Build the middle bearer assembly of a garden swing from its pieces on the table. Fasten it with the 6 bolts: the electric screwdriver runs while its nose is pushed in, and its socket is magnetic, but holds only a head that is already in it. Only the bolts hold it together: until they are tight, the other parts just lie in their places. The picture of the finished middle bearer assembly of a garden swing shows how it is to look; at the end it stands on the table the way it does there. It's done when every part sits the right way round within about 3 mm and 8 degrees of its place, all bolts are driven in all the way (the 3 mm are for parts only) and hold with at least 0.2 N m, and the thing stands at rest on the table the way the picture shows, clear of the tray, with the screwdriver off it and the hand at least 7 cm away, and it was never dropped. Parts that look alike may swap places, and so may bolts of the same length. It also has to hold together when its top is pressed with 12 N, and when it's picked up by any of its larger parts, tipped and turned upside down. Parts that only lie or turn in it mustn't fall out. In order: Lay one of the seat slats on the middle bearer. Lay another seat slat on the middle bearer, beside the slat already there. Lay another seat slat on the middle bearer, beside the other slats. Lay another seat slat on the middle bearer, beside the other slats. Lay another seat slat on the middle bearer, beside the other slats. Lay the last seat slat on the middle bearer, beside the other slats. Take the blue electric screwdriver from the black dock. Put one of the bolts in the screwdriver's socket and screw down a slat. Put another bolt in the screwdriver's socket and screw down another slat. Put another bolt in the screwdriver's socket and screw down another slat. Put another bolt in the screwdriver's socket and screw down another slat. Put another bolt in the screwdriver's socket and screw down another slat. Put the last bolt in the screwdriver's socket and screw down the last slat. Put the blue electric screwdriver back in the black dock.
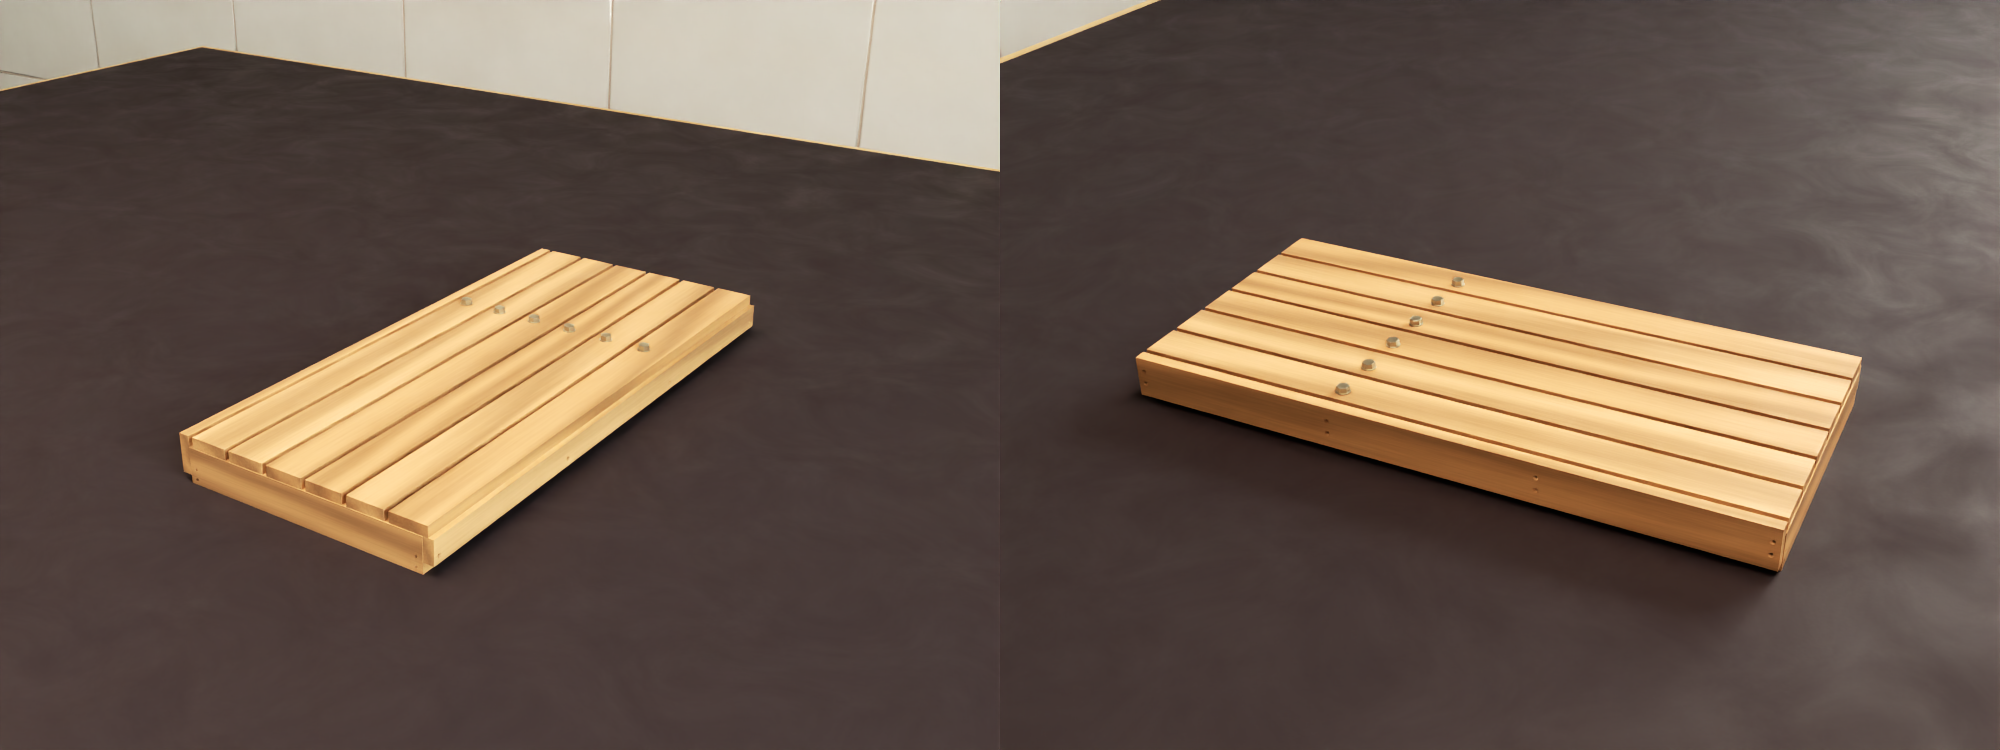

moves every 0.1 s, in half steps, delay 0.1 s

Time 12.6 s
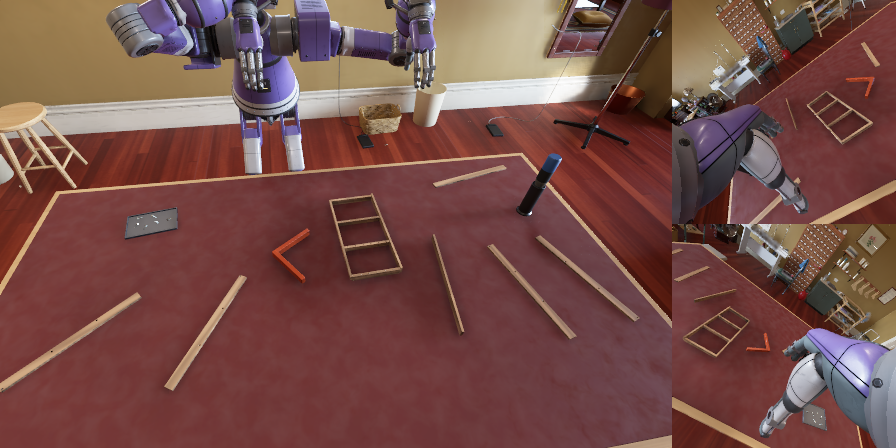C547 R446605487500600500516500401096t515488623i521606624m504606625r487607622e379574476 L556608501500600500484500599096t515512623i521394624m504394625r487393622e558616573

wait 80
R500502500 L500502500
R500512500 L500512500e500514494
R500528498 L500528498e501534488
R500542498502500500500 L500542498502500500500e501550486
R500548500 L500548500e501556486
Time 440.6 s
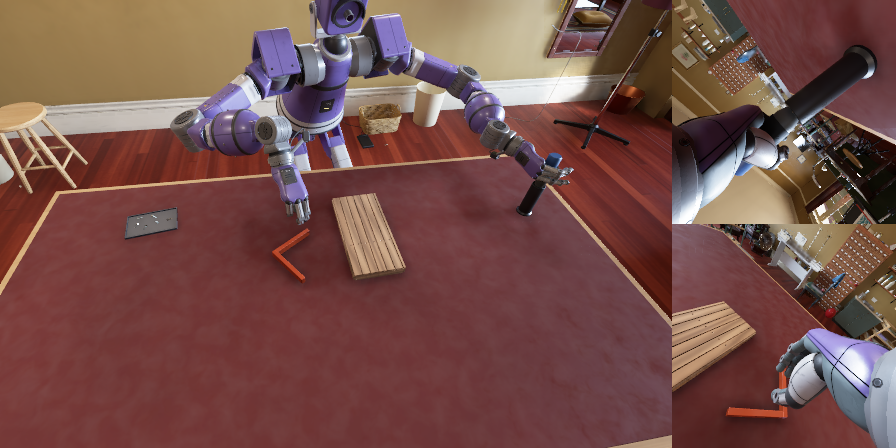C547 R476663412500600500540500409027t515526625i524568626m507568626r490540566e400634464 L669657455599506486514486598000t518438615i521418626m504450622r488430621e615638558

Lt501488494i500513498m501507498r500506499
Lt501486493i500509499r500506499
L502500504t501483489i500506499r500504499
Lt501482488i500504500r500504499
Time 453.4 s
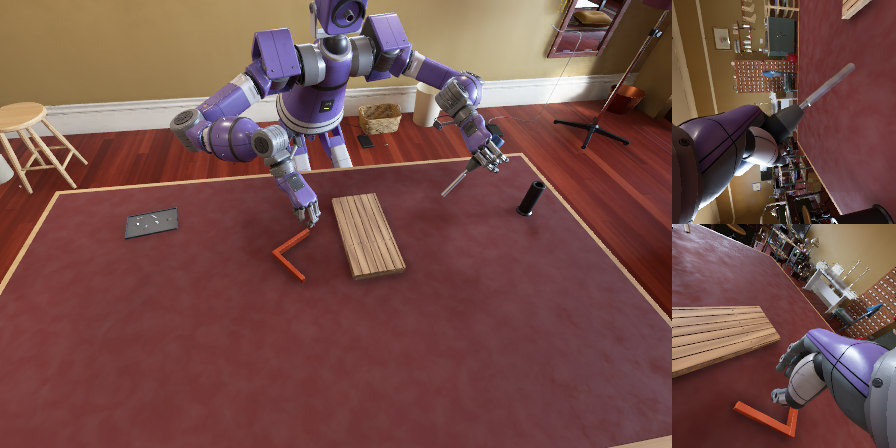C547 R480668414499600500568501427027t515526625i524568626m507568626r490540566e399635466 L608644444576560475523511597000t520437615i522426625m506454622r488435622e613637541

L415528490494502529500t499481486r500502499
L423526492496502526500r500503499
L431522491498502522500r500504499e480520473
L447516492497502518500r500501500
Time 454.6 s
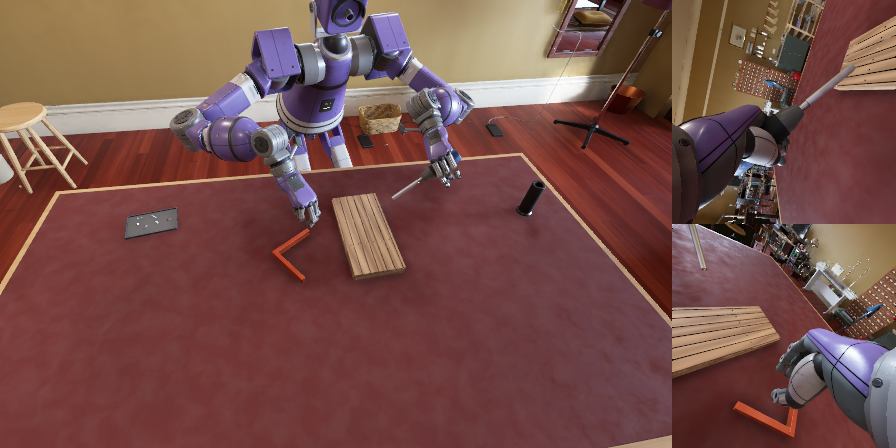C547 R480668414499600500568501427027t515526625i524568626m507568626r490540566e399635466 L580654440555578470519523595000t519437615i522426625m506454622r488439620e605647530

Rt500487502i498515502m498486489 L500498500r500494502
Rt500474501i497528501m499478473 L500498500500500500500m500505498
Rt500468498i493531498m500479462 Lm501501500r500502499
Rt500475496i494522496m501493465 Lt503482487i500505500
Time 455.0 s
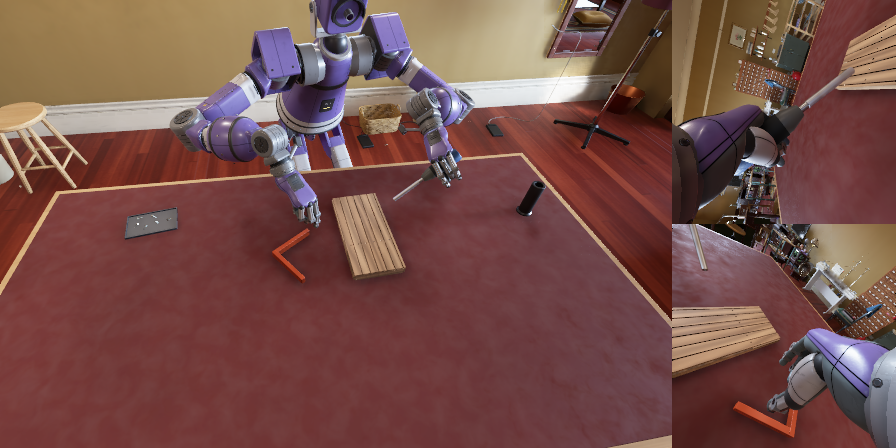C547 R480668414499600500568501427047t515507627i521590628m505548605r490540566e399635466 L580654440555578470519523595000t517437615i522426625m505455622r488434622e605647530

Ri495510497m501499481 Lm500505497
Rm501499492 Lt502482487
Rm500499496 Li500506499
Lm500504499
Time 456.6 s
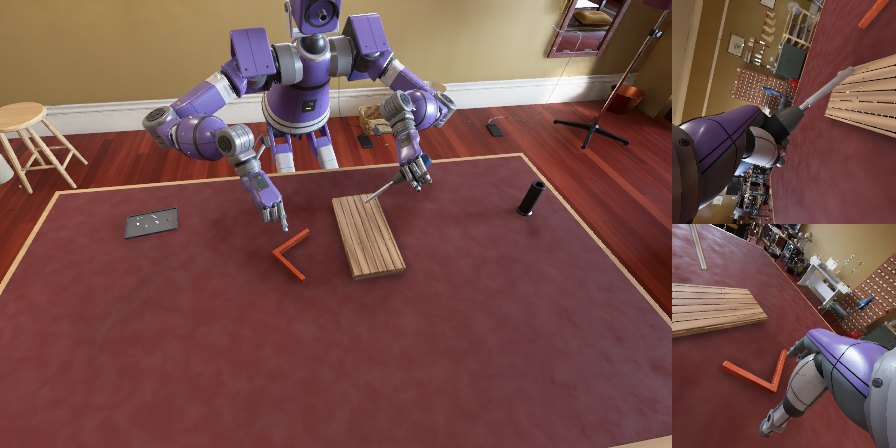C547 R456668413499600500565501424071t515488623i515605624m506543575r490540566e379635468 L557654435554578468524523594000t518436615i522427625m504455622r488437620e588647524

B488467488
B488466487
B488465487
Lm501504498 B487463486
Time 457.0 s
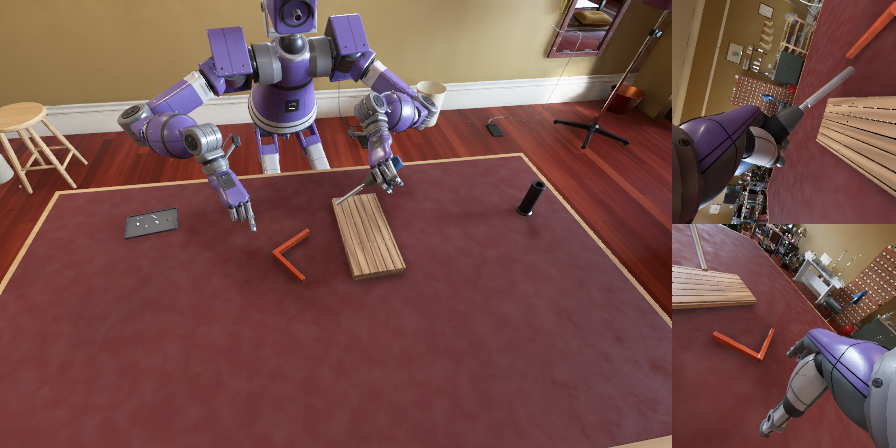C547 R435668413499600500562501421071t515488623i515605624m506543575r490540566e361635471 L537654431553578466527523594000t518436615i522427625m504455622r488437620e572647520

B487463486
B486462485
Lm500506497 B486463486
B487462486
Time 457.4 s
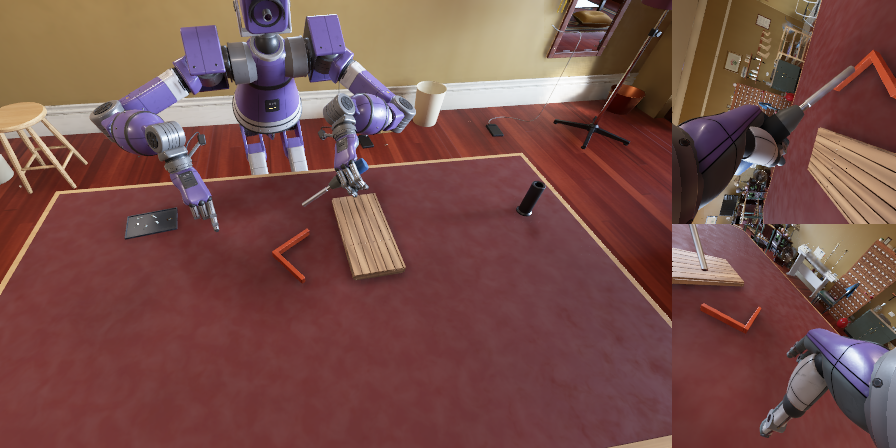C547 R411668415499600500558501419071t515488623i515605624m506543575r490540566e339635476 L513654428551578463531523592000t519436615i522427625m505454622r488437620e552647515

B487462486
Lt502481487 B487463486
B487464486
B487464487
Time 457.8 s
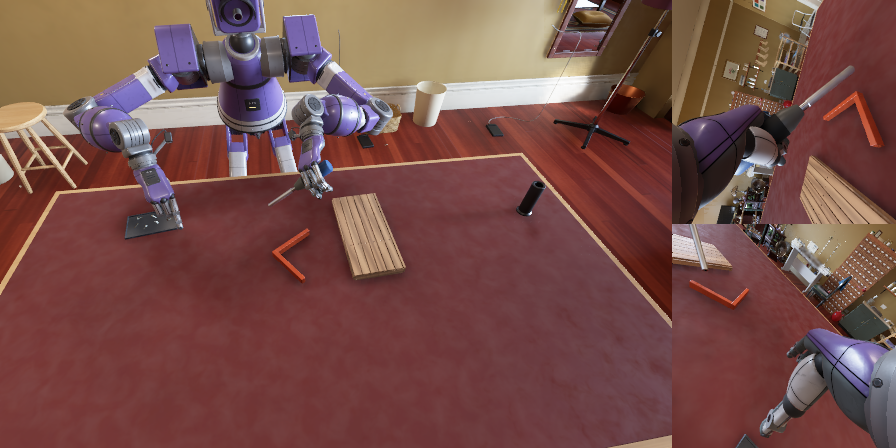C547 R387668417499600500554501416071t515488623i515605624m506543575r490540566e318635481 L490654426550578461535523591000t519437615i522427625m506455621r488437620e533647511

Li500504500 B488466487
Lt501481486 B488467488
B489469488
B490472490
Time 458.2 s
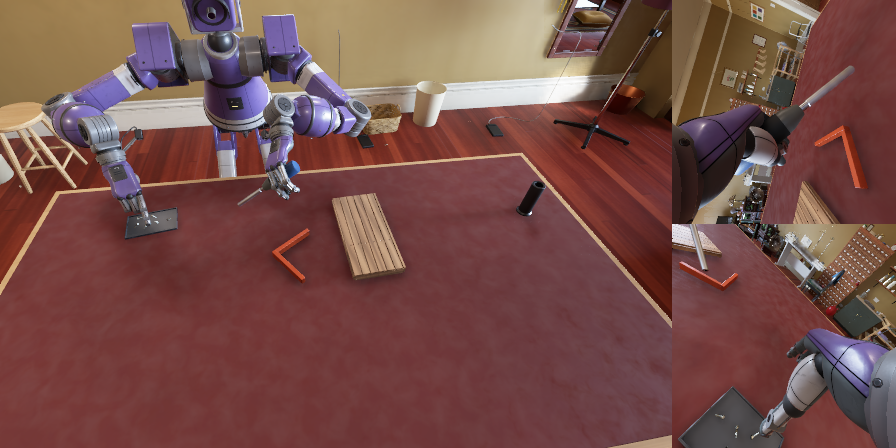C547 R366668420499600500551501414071t515488623i515605624m506543575r490540566e299635487 L469654425548578459539523589000t519437615i522427625m506455622r488437620e514647508

B491474490
B492476491
B493479492
B494482493
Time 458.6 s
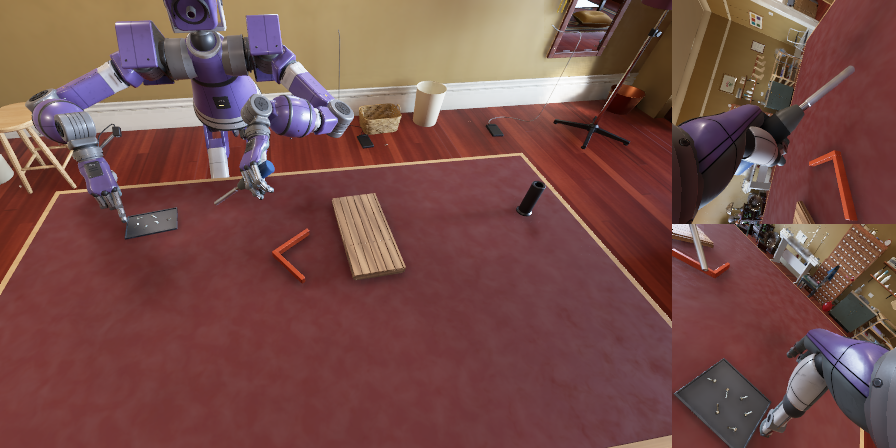C547 R350668423499600500549501413071t515488623i515605624m506543575r490540566e284635492 L453654424547578458541523588000t519436615i522426625m506454622r488437620e500647506

B494485494
B495488496
B497491497
B499494498
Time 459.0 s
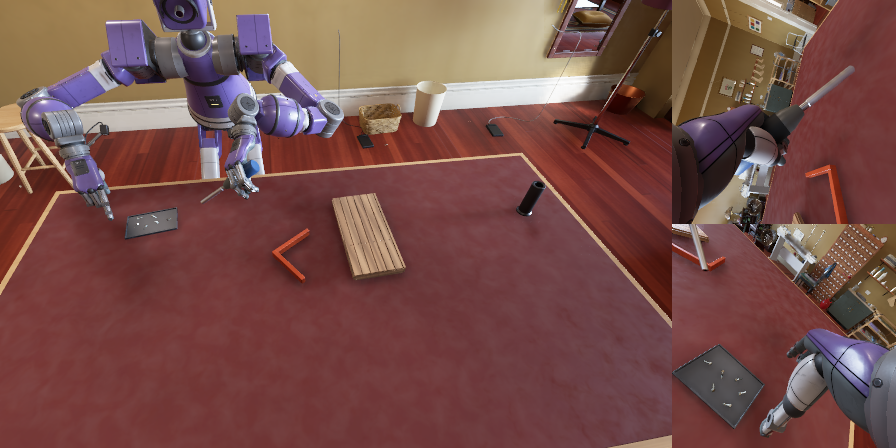C547 R341668425499600500547501412071t515488623i515605624m506543575r490540566e276635495 L444654425546578457543523587000t519436615i522426625m506454622r488437620e492647505

hold
hold
hold
hold
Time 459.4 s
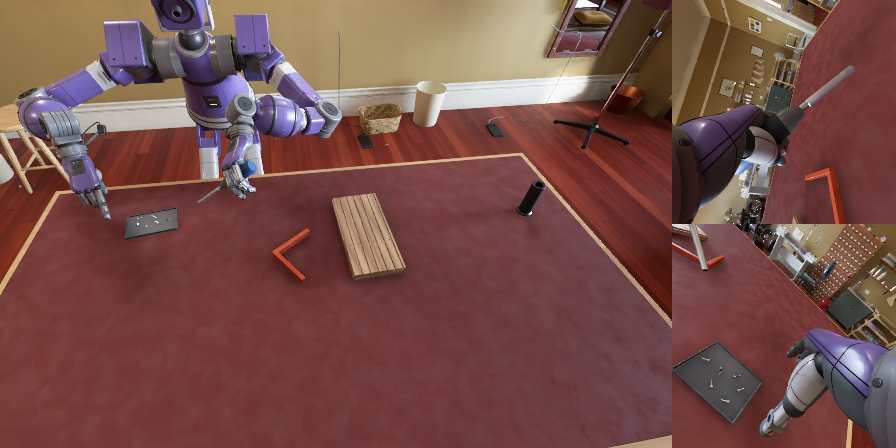C547 R340668424499600500547501412071t515488623i515605624m506543575r490540566e274635495 L443654424546578457543523587000t519436615i522426625m506454622r488437620e490647505

Lm499507496
hold
Lt501482487
Lm498507496
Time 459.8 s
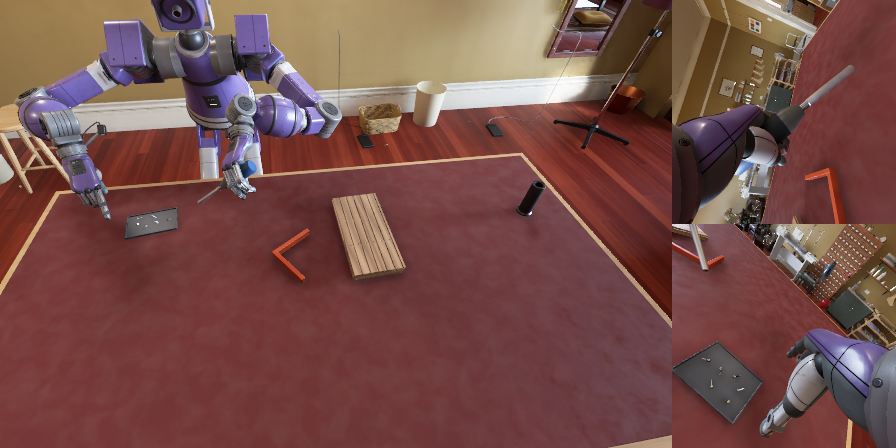C547 R340668424499600500547501412071t515488623i515605624m506543575r490540566e274635495 L443654424546578457543523587000t521437615i523427625m507455621r488437620e490647505

Lt499481486
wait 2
R500502500t500510502i500497501 L500502500
R500512500t500515502i500491502 L498512500m499506497
R498528502t501516498i500489501 L498520500
R498546502500502500500t500512493i500488499 L498522500i500505500m500504499
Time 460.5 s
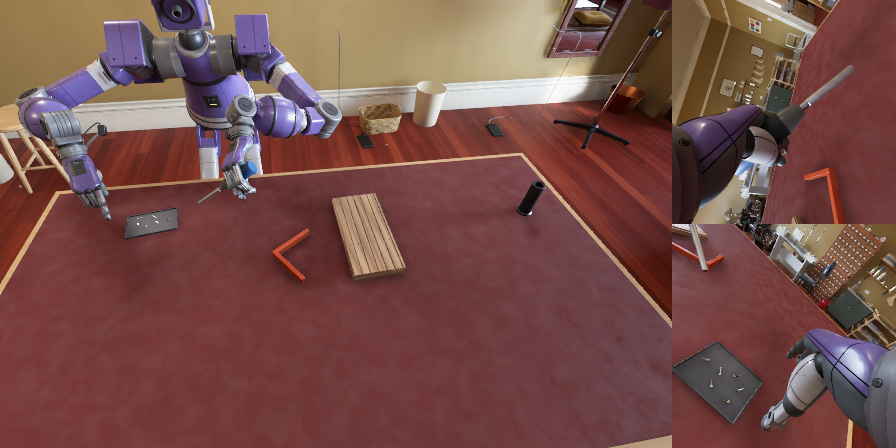C547 R340669424499600500547501412061t515496624i515601625m506543575r490540566e274635496 L443655424546578457543523587000t520436615i522427625m505456620r488437620e490648505

R500554502t500511486i500489493 L500518502t502482488m501499502
R502556502t501509485i500488485 Lm500500501
R502546500t501510489i500489484 Lt502482487m500505497
R502534500500502500500t501512495i501490490 L500498500t502481486
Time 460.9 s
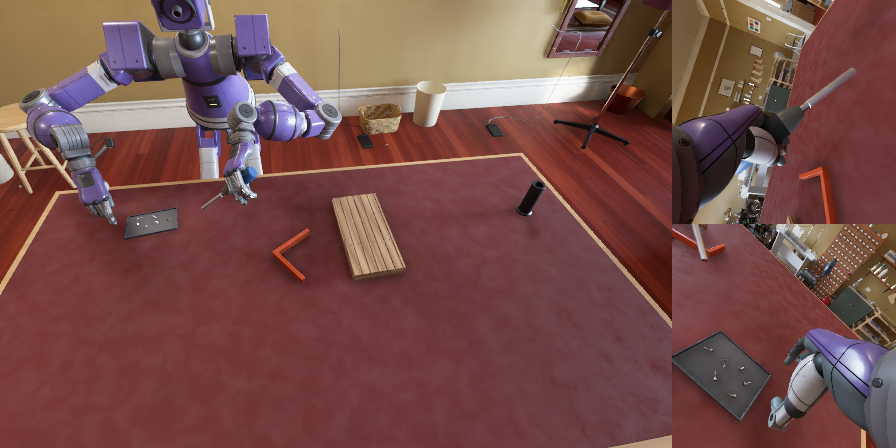C547 R340680425499600501546501411035t516513612i515583618m506543575r490540566e274638498 L443659424546578457543523587000t518437615i522426625m505454622r488437620e490650507

R500522502t501510498i502490496
Rt501510500i501490500 Lm499506497
R500502500i502488500
Ri501490500
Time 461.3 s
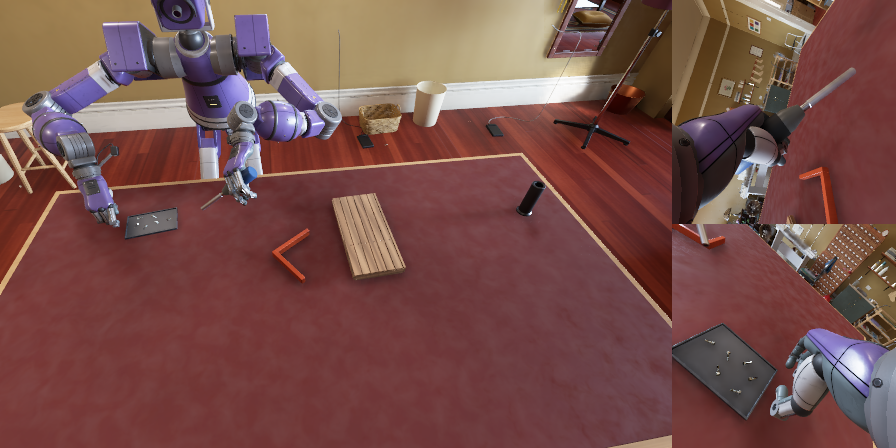C547 R340686425499600501545501411015t517526606i517570608m506543575r490540566e275640498 L443659424546578457543523587000t519436615i523426625m505455621r488437620e490650507

Rt500503500i500494500 Lm500502500
Rt500503499i500499499 Lt503482487i499506499m501500500
Rt500502497i501492496m500500498r500500499
Rt501510494i503485492m500500497r500500497 Lm501504498
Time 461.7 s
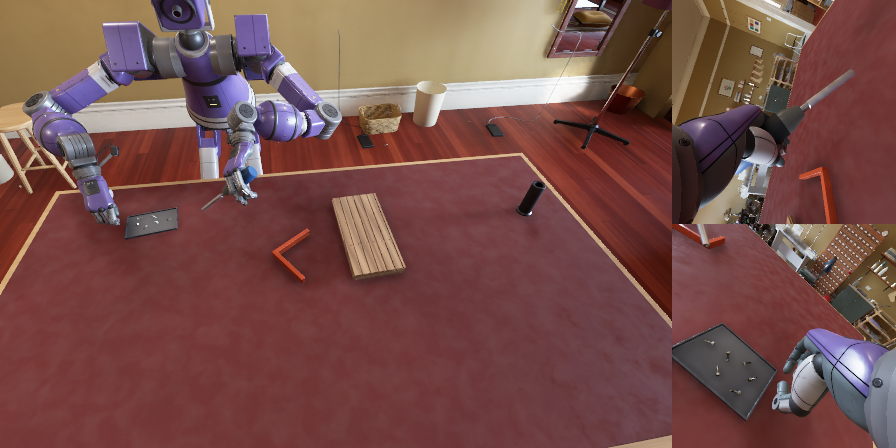C547 R340686425499600501545501411005t517532607i518561608m506543575r490540566e275640498 L443659424546578457543523587000t518436615i522427625m504455622r488437620e490650507

Rt502518490i504480488m500500497 Li500505500m500506497
Rt500495503i499506504m500500499r500500499
Rt500496503m500500502r500500503
Lm500503499
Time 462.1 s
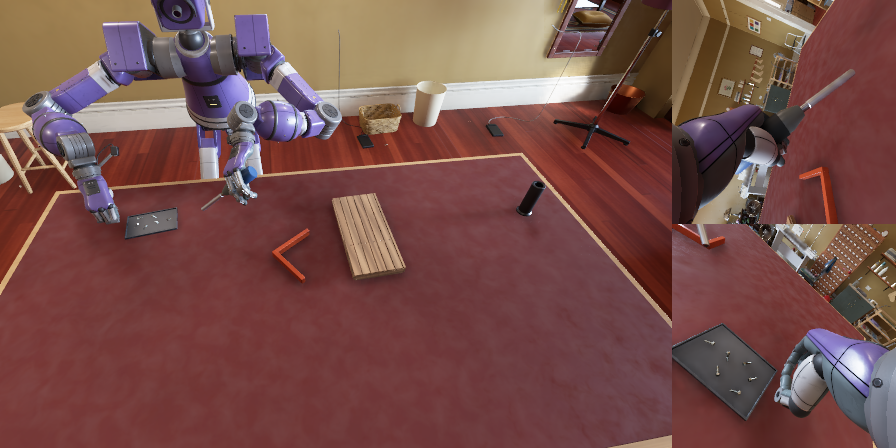C547 R340686425499600501545501411000t518538603i520551603m506543571r490540563e275640498 L443659424546578457543523587000t519436615i522426625m504455621r488437620e490650507

Rt500500501m500500502
Lm501502499
Lm501502499
Lm501503499
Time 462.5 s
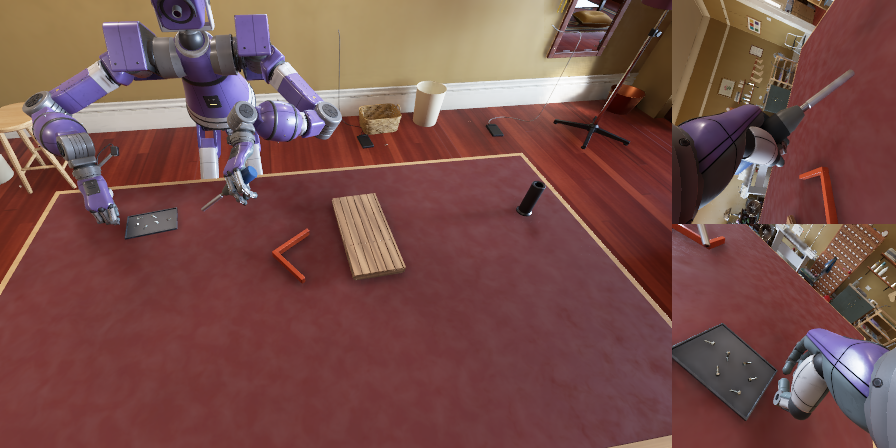C547 R340686425499600501545501411001t518535606i519559608m506543574r490540566e275640498 L443659424546578457543523587000t518436615i522426625m504455621r488437620e490650507

Lm500505498
hold
Lm500505497
Lm501503498
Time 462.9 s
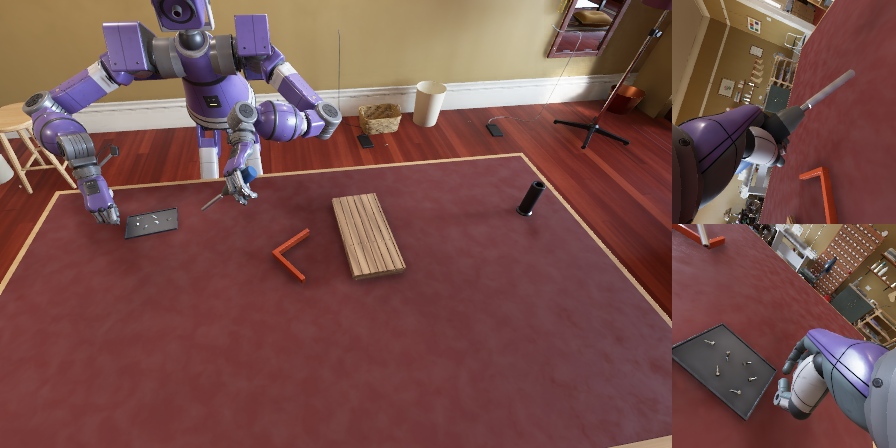C547 R340686425499600501545501411001t518535606i519559608m506543574r490540566e275640498 L443659424546578457543523587000t519436615i522426625m504455622r488437620e490650507

Lm501502499
hold
Lm500505498
hold
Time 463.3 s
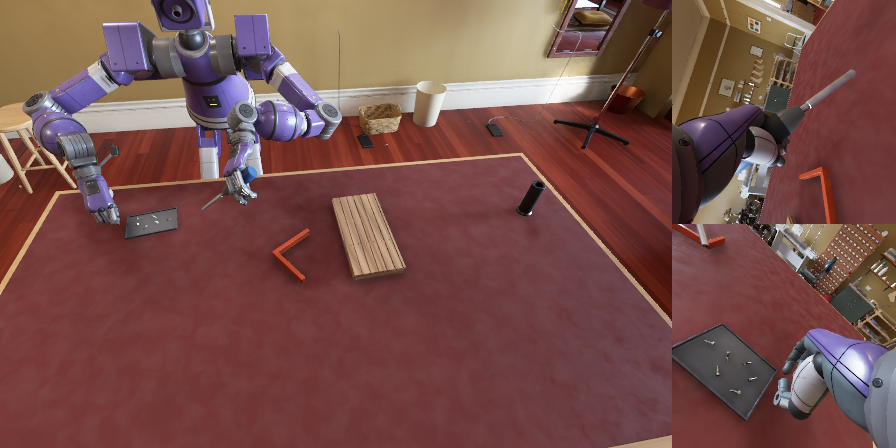C547 R340686425499600501545501411001t518535606i519559608m506543574r490540566e275640498 L443659424546578457543523587000t519436615i522426625m505454621r488437620e490650507

hold
Lm500504498
Lm500503498
hold
Li499506499m501502499
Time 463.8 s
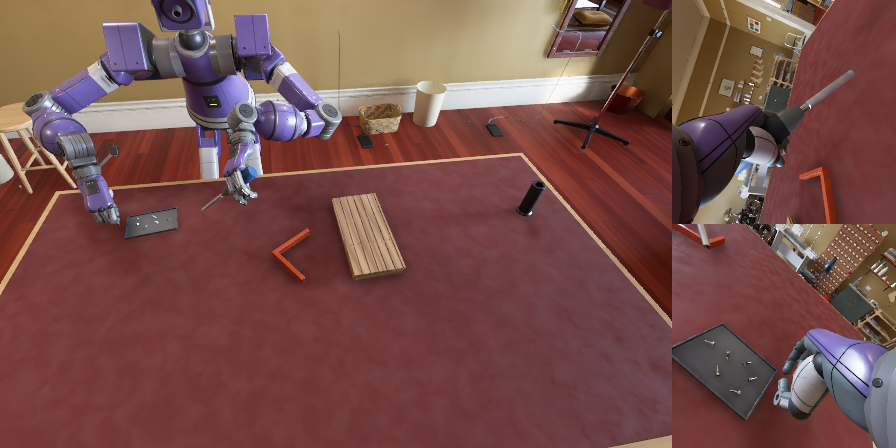C547 R340686425499600501545501411001t518535606i519559608m506543574r490540566e275640498 L443659424546578457543523587000t518436615i522426625m504456621r488437620e490650507

Lm501502500
hold
Lm500505498
Lm500506497
hold
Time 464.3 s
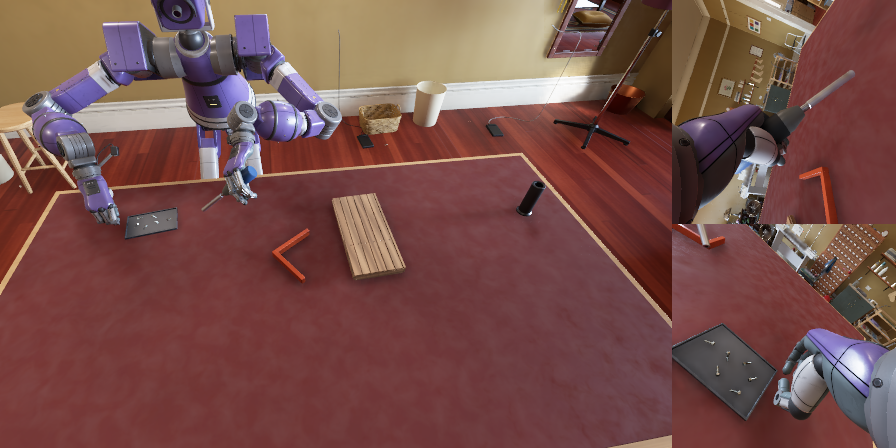C547 R340686425499600501545501411001t518535606i519559608m506543574r490540566e275640498 L443659424546578457543523587000t519436615i521427625m505454622r488437620e490650507

Lm500504498
hold
Li500505500m501503498
Lm501502499
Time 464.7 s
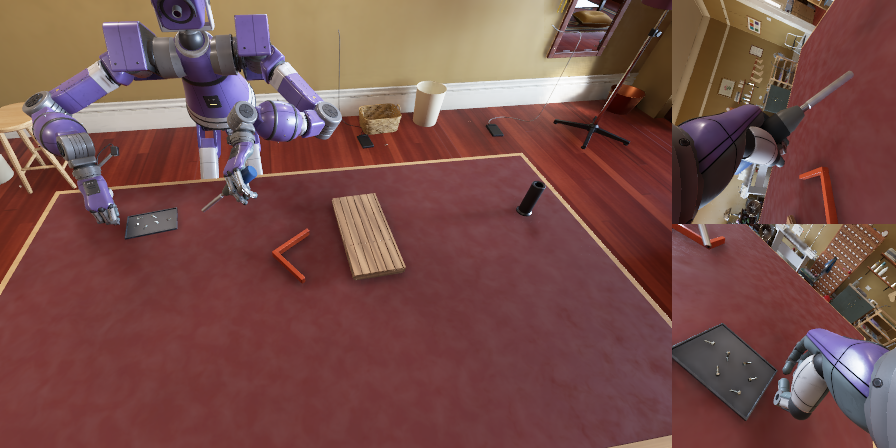C547 R340686425499600501545501411001t518535606i519559608m506543574r490540566e275640498 L443659424546578457543523587000t518436615i521427625m504456621r488437620e490650507

hold
Lm500504498
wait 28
Lm500503499
hold
hold
hold
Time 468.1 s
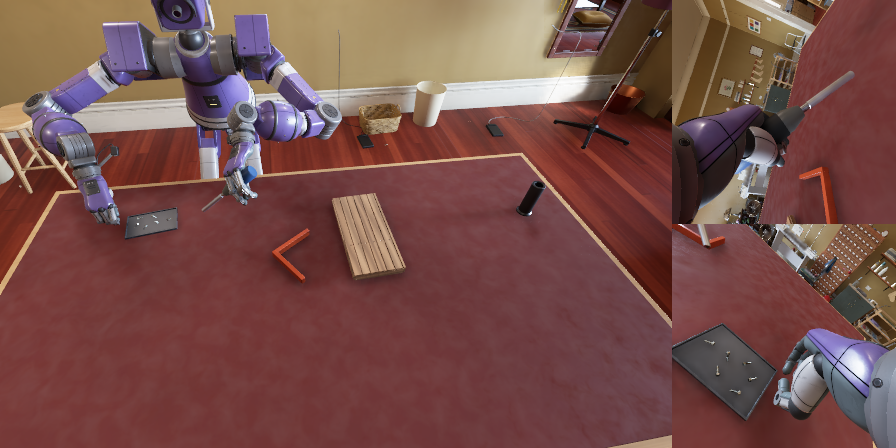C547 R340686425499600501545501411001t518535606i519559608m506543574r490540566e275640498 L443659424546578457543523587000t518436614i522426625m504455621r488437620e490650507

hold
hold
hold
hold
Li499506499
hold
hold
hold
Lt503483488
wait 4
R500500500500496500500 L500500496500500502500m501504498
R502502500500486500500 L505502486500502506500i500505500
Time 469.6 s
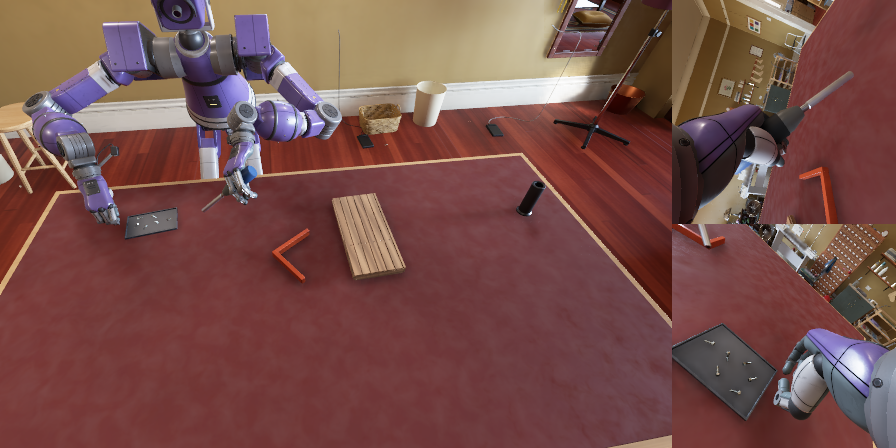C547 R340686425499600501545501411001t518535606i519559608m506543574r490540566e275640498 L443659424546578457543523587000t518436615i521427625m504455621r488437620e490650507

R504506498500478500500 L510506475499504512500
R506508496500472500500 L516508467499506518500
R508506495500468500500 L518508467499506520500t502483488
R506508498500466500500 L516506471499506516500
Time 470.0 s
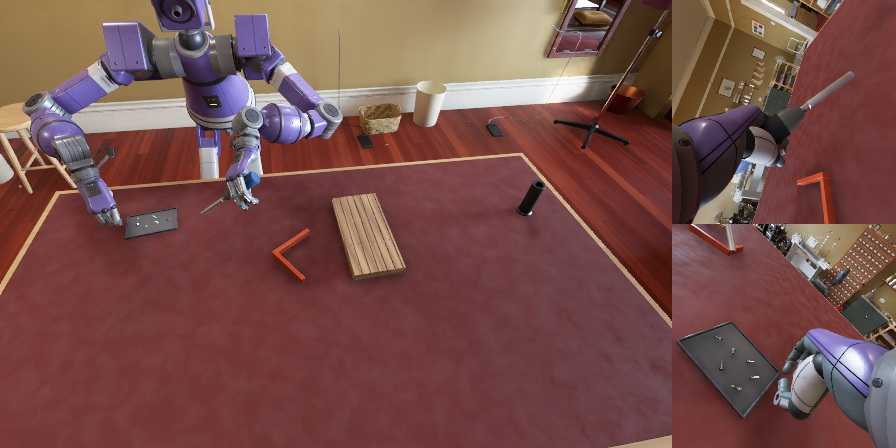C547 R341687424499600500559501419001t518535606i519559608m506543574r490540566e275640498 L445661419539581456543526586000t518436615i521427625m504455621r488437620e491650508

R504508498500468500500 L511502481499504510500
R504508498500468500500
R506508498500466500500
R506508498500468500500
